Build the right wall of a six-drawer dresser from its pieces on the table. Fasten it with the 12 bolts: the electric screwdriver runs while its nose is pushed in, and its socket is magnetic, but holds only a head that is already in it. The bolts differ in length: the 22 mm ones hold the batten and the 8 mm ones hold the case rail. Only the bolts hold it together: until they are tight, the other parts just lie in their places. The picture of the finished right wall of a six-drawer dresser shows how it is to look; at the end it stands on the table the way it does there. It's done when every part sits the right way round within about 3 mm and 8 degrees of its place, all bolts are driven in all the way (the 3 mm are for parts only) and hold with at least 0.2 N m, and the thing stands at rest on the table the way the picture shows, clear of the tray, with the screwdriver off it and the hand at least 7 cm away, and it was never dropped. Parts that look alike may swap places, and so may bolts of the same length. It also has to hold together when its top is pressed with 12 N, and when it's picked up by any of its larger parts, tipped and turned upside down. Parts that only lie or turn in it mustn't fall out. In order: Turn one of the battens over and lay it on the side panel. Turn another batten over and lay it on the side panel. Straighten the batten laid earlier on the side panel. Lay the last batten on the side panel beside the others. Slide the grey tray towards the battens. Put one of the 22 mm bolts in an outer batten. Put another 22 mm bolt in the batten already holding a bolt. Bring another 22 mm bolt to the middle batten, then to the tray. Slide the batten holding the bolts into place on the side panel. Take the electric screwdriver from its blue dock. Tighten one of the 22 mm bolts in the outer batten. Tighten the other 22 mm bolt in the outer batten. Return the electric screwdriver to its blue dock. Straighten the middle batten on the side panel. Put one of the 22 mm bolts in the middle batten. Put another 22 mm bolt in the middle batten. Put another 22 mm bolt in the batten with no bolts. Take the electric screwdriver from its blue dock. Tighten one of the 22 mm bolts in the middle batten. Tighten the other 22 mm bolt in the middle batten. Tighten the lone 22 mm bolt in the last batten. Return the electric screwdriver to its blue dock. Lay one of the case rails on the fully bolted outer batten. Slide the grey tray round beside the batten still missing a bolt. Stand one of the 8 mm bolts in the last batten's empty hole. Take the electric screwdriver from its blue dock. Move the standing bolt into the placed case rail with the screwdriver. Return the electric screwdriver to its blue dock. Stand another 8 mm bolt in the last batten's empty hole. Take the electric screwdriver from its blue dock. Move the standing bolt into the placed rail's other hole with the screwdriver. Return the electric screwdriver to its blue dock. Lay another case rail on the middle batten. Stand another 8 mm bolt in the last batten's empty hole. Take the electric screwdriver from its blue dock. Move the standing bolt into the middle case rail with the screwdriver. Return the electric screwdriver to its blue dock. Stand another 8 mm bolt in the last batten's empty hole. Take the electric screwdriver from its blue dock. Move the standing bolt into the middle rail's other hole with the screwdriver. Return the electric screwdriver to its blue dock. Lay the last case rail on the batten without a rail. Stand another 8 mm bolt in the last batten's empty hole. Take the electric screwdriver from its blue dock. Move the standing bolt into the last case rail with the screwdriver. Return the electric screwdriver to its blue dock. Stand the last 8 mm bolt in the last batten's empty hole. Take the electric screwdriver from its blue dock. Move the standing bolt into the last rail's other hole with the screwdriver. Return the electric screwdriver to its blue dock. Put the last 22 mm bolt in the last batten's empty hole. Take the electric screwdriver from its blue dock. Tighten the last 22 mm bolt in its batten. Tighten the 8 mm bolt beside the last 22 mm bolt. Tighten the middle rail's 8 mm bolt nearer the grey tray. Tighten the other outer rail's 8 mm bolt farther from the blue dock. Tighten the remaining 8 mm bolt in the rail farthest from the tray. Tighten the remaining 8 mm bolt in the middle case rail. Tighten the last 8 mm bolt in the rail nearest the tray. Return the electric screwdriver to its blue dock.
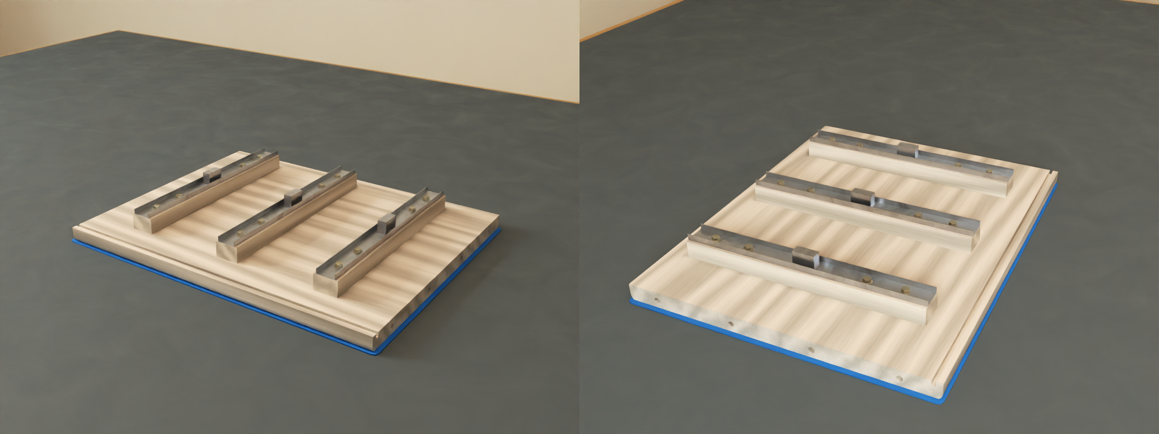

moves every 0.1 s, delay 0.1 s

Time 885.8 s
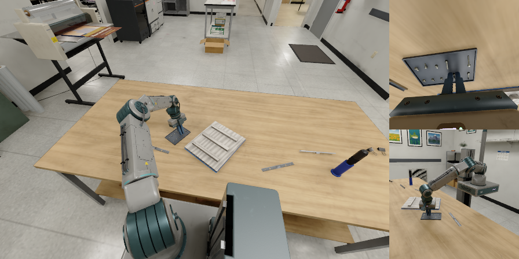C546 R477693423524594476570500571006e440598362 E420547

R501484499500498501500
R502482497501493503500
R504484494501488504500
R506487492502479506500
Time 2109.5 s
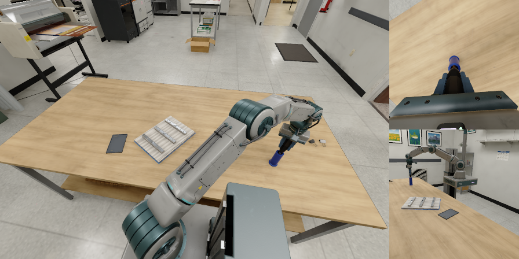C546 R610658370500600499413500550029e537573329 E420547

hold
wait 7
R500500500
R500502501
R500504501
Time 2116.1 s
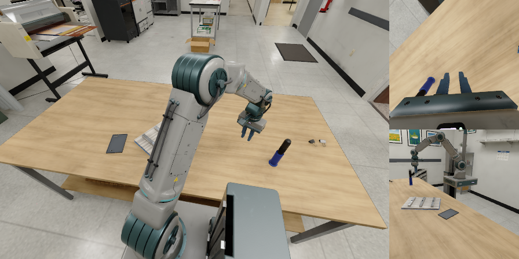C546 R554646374501600495427504568022e498540327 E420547

R445507506499507500500
R446508505499507500500
R446510505498506500500
R445510504498506500500
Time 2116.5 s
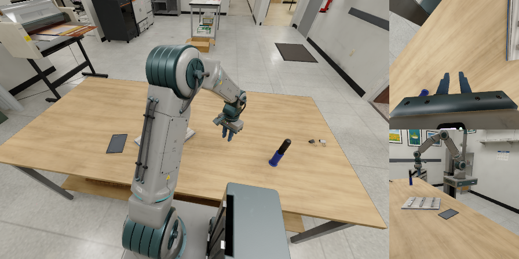C546 R535649376501600493433506574022e489537327 E420547

R444509505499506500500
R444508504499507500500
R444508505499507500500
R445508505498507500500
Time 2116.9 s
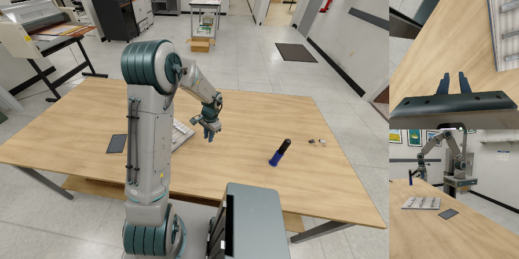C546 R512652377501600491440508580022e478535326 E420547

R445508505498506500500e478500500
R445509505499506500500
R445509505499507499500
R444510505499507499500
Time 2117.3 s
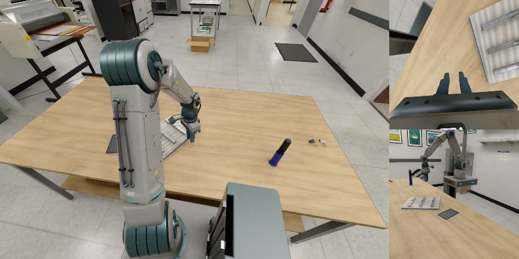C546 R487656379501599489449510586022e465536327 E420547

R444510505499506500500
R445509504499506500500
R446507504499507499500
R446508505498507499500
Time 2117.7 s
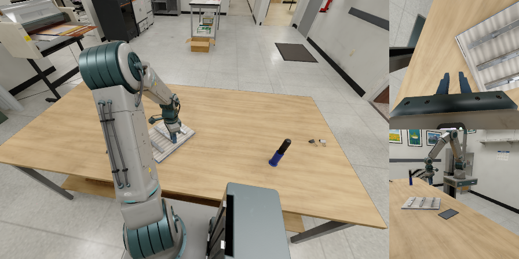C546 R465660381501599487458512590022e454538328 E420547

R446509506498506500500
R446510507499506500500
R445510506499507499500
R445510504499507499500
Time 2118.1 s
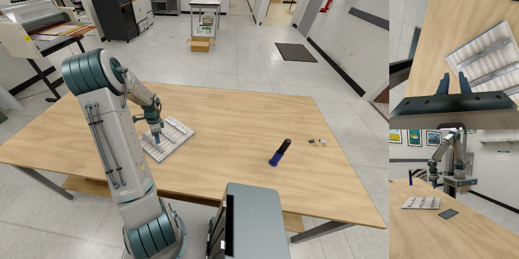C546 R443664383501599484466515593022e442543330 E420547

R445510505499506499500
R444510505499506500500e475516504
R443510506499507500500
R444511505499507499500
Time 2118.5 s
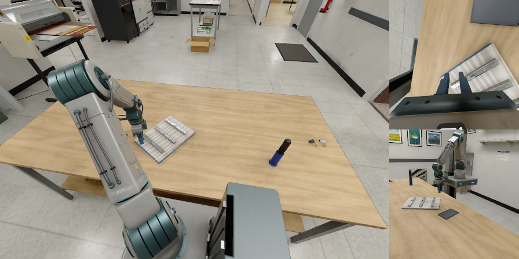C546 R420668385501598482475517595022e431550331 E420547

R445511506499506499500
R444511506499506499500
R445510507499507499500
R444509505499507499500
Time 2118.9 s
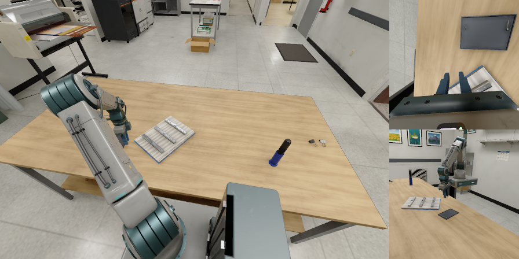C546 R398672387501598481485519597022e419561332 E420547

R446509503499506499500
R449510502499506499500
R454513502499505500500
R464517502499504500500
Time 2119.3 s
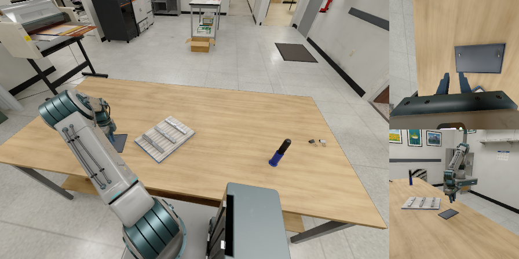C546 R377676388501598479493521597022e410573333 E420547

R476522502500503500500
R489525502
R497523501
R500517500
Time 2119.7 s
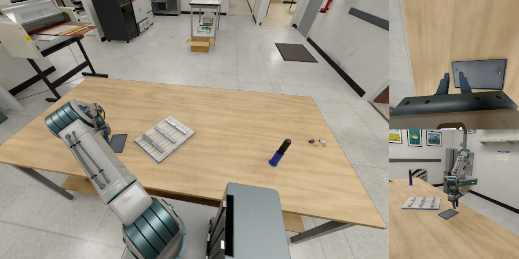C546 R371684389501598479496522598022e407581335 E420547

R500511500
hold
hold
hold
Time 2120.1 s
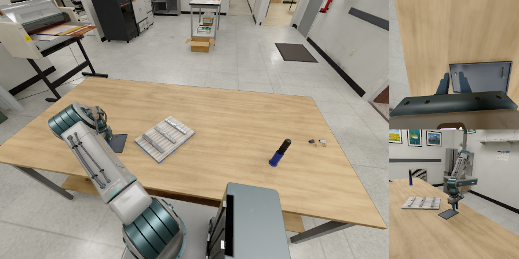C546 R371688389501598479496521598022e406584335 E420547

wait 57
R500500500500500500487
R500501500500501500500
R500503500500502500500
R500505500500503500500
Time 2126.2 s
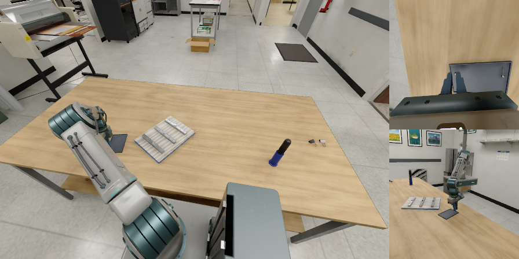C546 R371688389501598479496521598009e406584336 E420547

R499505501500503500500
R499505501500503500500
R500504502500503500500
R500504501500503500500
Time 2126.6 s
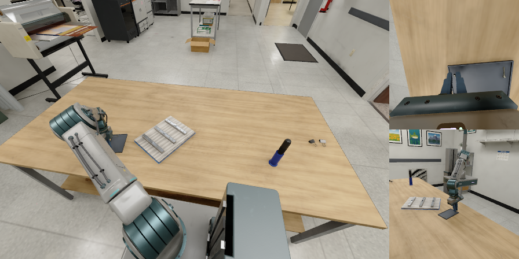C546 R371691389500598479501521598009e406586336 E420547

R500504500
R500504499
R500504499
R500503499
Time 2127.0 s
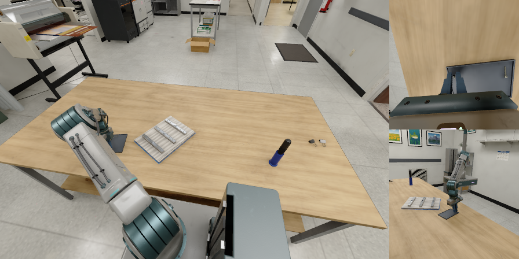C546 R371692389500598479503521598009e406587336 E420547

R500503499
R500502499
R500502499
hold
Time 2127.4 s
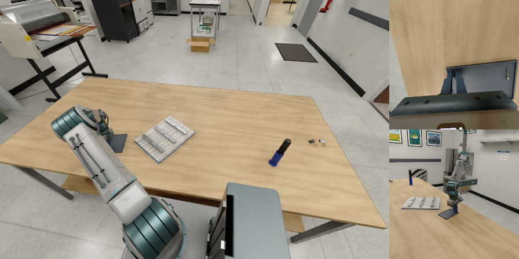C546 R371693389500598479503521598009e405587336 E420547

R500502499
R500500500
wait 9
R500500500500500500491
hold
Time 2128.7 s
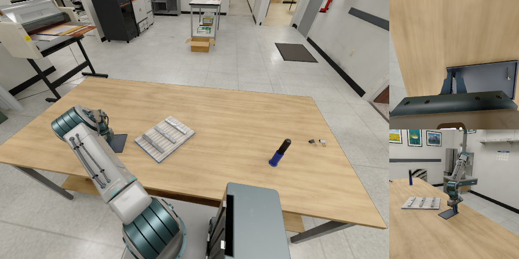C546 R371694389500598479503521598008e405587336 E420547

hold
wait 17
R500499501
hold
R500499503
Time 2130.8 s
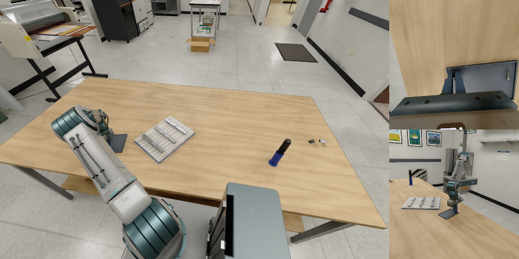C546 R371693389500598479503521598005e405587337 E420547

R500499503
R501500503
R501501502
hold
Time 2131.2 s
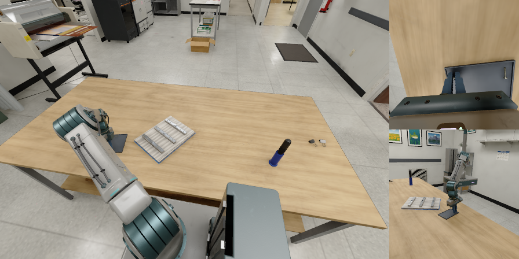C546 R371693390500598479503521598005e406588337 E420547

hold
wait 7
R500500500500500500514
R500500500500500500504
hold
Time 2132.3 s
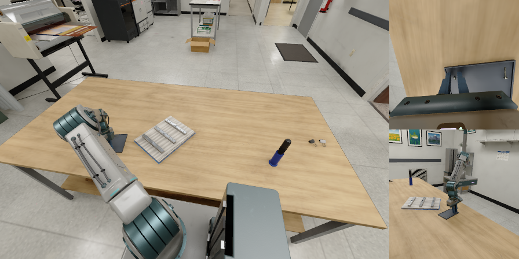C546 R371693390500598479503521598018e406588337 E420547

hold
hold
hold
hold
hold
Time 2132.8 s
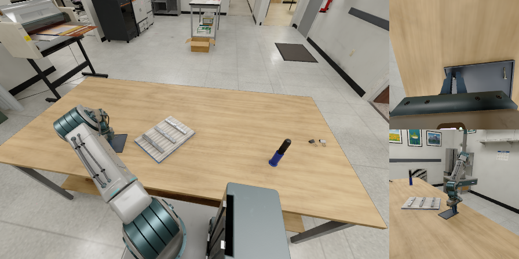C546 R371694390500598479503521598009e406588337 E420547

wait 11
R500498500
R500497500501500499500
R500494500504500497500
R499493500507499495513
R498492500510499493500
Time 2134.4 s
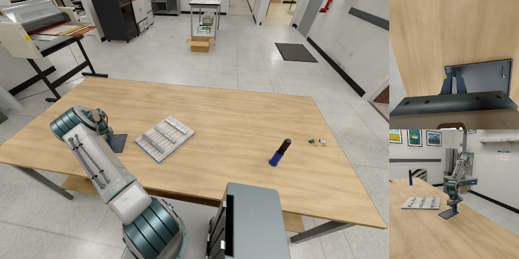C546 R371692391503599484503516599020e404586334 E420547

R498493499511499492500
R498495500510499492500
R499496500508499493500
R500498501505500496500
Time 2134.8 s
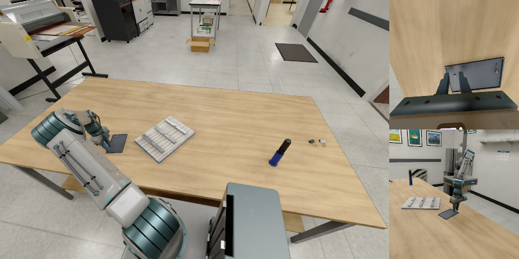C546 R370690390513599496503504600022e399585328 E420547

hold
hold
R500500500
hold
hold
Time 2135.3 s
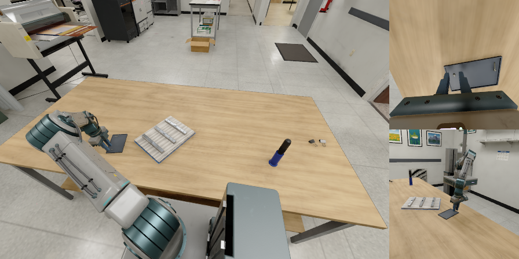C546 R370689390515599499503501600022e397585325 E420547

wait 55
R500500500500500500487
R500501500500499500500
R500503500500497500500
R500505499500495500500
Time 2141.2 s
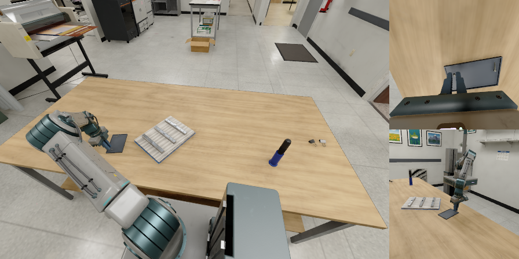C546 R370690390515599499501501600008e397585325 E420547

R500506499500494500500
R500505499500496500500
R501505500500498500500
R501504500
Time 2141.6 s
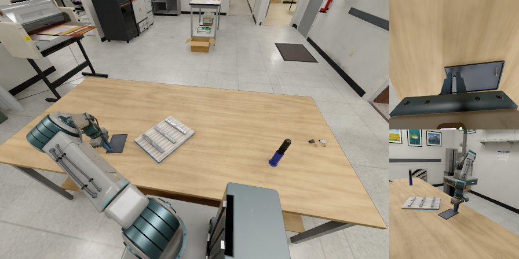C546 R370692390515599500495501600008e397586326 E420547

R501504500
R500504500
R500504500
R499503500
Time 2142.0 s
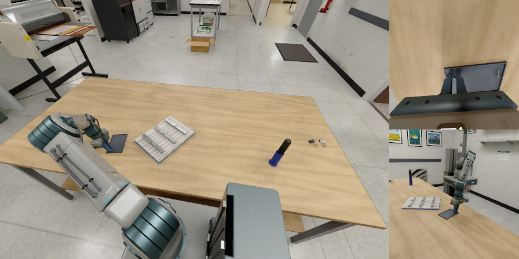C546 R370694390515599500495501600008e397587326 E420547

hold
R499501500
R500502500
R500500500
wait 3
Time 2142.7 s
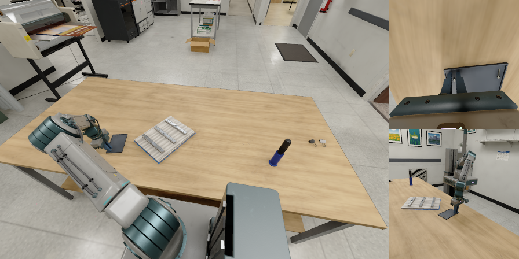C546 R370694390515599500495501600008e397587326 E420547

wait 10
R500500500500500500491
hold
hold
hold
hold
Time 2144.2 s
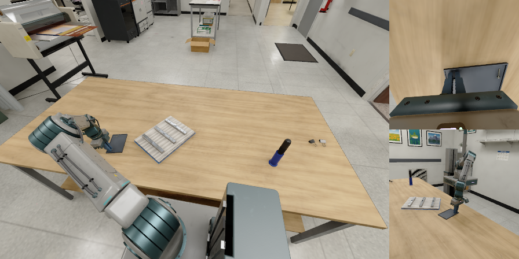C546 R370694390515599500495501600005e397587326 E420547

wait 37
R500499500
R500496500
R500492499
R500488499
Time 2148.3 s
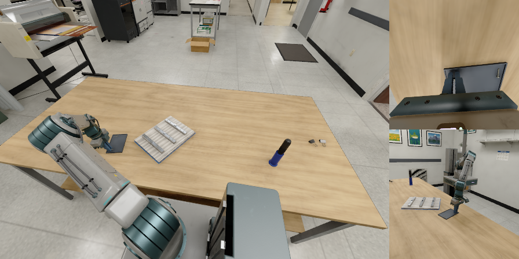C546 R370693390515599500495501600005e397587326 E420547

R501485500502501501500
R503483502505504503500
R506483503510509507500
R510487504515514511500
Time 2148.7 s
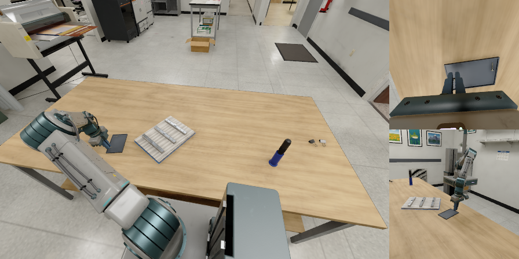C546 R371687391512599504499496600005e398581324 E420547

R512490504519518514500
R515493505521521516500
R517493505522523518500
R520493506521524519500
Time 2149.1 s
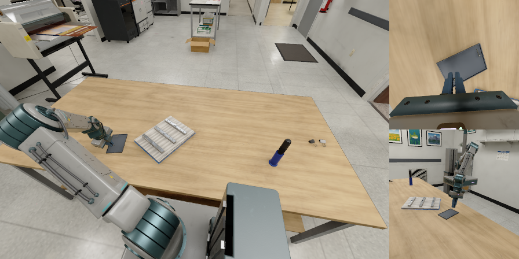C546 R377683393494594533533471590005e401566315 E420547

R522493506520524520500
R523493507518525520500
R523492507517526521500e531486525
R523491506515527521500
